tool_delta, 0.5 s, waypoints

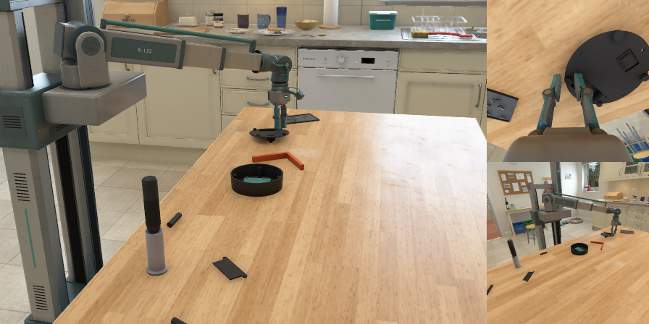R 131 635 2065, 1 100 -9, -64 -6 -77, 24. Base. Camera 674, -1 36 93, 100 2 0

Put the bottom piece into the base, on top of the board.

R500500500500500500476
